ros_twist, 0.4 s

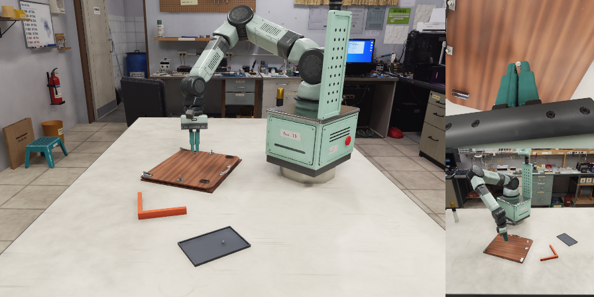R 315 261 77, -14 10 -99, 61 79 0, 6. Camera -596 1012 487, 67 -66 -33, -70 -72 1

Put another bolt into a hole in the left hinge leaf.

twist: {linear: {x: 0.185, y: -0.118, z: -0.023}, angular: {x: 0.21, y: 0.20, z: -0.63}}
gripper: {position: 0.005}
